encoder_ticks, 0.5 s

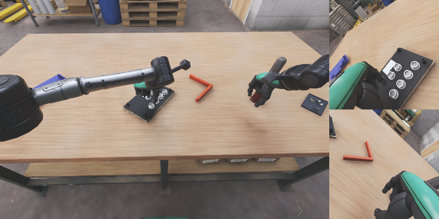R joints 64 78 -66 109 61 -51 33, 528 -341 111, 0 0 -100, 100 9 0, 23, tips 15 20 125, 15 73 125, 6 43 74, -10 41 66, -21 39 59. L joints 83 17 -90 83 40 -91 102, 579 40 70, 0 0 -100, -83 -56 0, 15, tips 15 -26 124, 15 -68 125, 6 -43 74, -10 -40 66, -21 -39 59. Torso joints 230. Base. Head -1 42. Camera 144 -3 516, 64 -2 -77, -2 -100 0
2775,2940,1301,3291,2747,1473,2422,23,15,20,125,15,73,125,6,43,74,-10,41,66,-21,39,59,2989,2246,1020,2990,2499,1014,3210,15,15,-26,124,15,-68,125,6,-43,74,-10,-40,66,-21,-39,59,230,0,0,2048,2032,2525

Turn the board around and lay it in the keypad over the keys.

2775,2937,1301,3288,2746,1472,2422,23,15,20,125,15,73,125,6,43,74,-10,41,66,-22,40,58,2989,2246,1020,2987,2500,1016,3209,15,15,-26,124,15,-68,125,6,-43,74,-10,-41,66,-21,-39,59,230,9,81,1939,2032,2525
